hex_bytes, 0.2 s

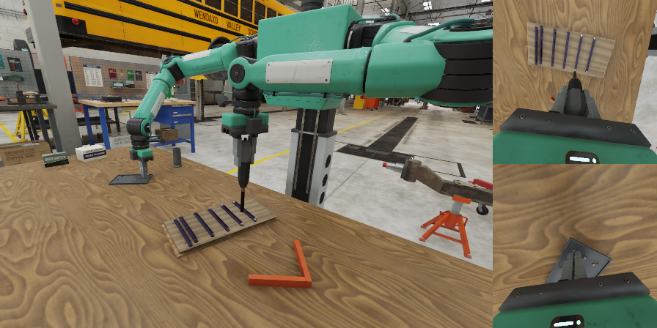R -432 379 898, 0 100 0, 74 0 -67, 2. L 2 180 547, 0 100 0, 83 0 56, 30. Base. Camera 1155, 1 33 94, 100 -4 0

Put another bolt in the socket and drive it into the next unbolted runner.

80583A6FF7DE82B817FEF8C87A5774800800800D1F800800800
